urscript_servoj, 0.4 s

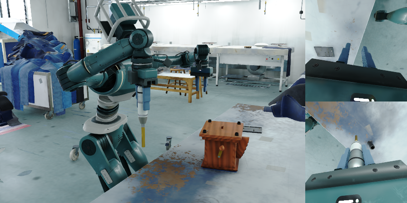R joints 139 82 -113 84 -87 116 -48, 367 -546 370, 0 -1 -100, 77 -64 1, 31. L joints 86 53 -71 116 -85 106 -37, 399 219 272, 0 0 -100, -98 18 0, 32. Torso joints 390. Base. Camera 736 -1460 623, -34 91 -24, 94 34 -2
servoj([2.4257, 1.4304, -1.9760, 1.4725, -1.5100, 2.0213, -0.8422]) # right
rq_move(182) # right
servoj([1.5039, 0.9332, -1.2352, 2.0235, -1.4835, 1.8420, -0.6520]) # left
rq_move(181) # left
set_torso([0.390])
set_base([0.000, 0.000, 0.0000])

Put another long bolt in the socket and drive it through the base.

servoj([2.4656, 1.3224, -2.0425, 1.6642, -1.3253, 1.9509, -0.5364]) # right
rq_move(255) # right
servoj([1.5096, 0.9325, -1.2317, 2.0216, -1.4780, 1.8466, -0.6517]) # left
set_torso([0.388])
